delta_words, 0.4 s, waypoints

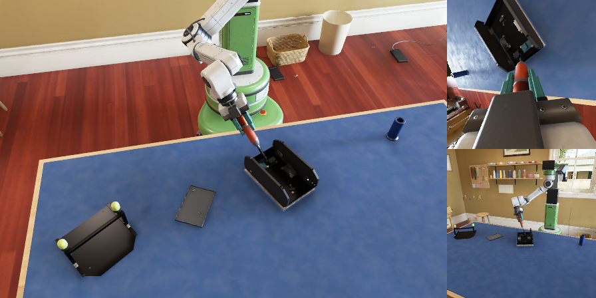R 83 907 888, 49 84 -24, -87 47 -16, 30. Base. Camera 1819, 0 75 66, 100 0 0

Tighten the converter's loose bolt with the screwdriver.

R left 5 down 4 away 1 tipnear 1 tipright 2 close 30 B500500500
